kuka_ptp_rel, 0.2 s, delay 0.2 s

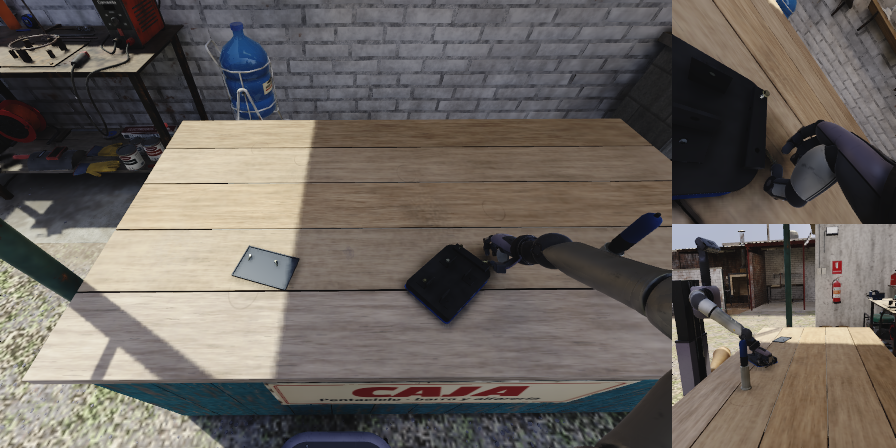R joints 101 64 40 75 -67 -16 -7, 543 -401 11, -1 0 -100, 100 9 -1, 9, tips 14 24 90, 15 55 91, 5 36 62, -8 34 55. Torso joints 742. Base. Head 0 50. Camera 128 -3 651, 64 0 -77, 0 -100 0

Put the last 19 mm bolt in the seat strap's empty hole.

PTP_REL {A1 -1.44, A2 -0.40, A3 0.78, A4 -0.79, A5 0.84, A6 0.44, A7 -0.83}
GRIP(9.3)
